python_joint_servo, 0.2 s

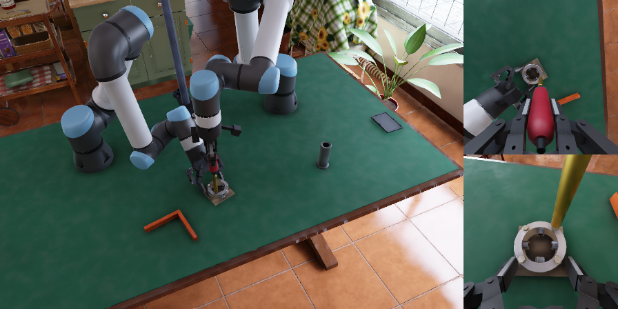R joints 42 30 140 208 108 22, 392 -36 784, 64 17 -75, 25 -97 -1, 75. L joints 37 16 91 107 90 112, 450 -44 977, 0 0 -100, 97 -26 0, 30. Camera 1264 -281 1825, -66 25 -71, 38 92 -4
right.servo_j([0.737, 0.531, 2.435, 3.626, 1.879, 0.385])
right.gripper.move(0.075)
left.servo_j([0.650, 0.278, 1.589, 1.866, 1.571, 1.959])
left.gripper.move(0.030)

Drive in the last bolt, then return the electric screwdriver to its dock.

right.servo_j([0.736, 0.559, 2.430, 3.632, 1.876, 0.382])
right.gripper.move(0.070)
left.servo_j([0.651, 0.284, 1.589, 1.868, 1.573, 1.960])
left.gripper.move(0.015)
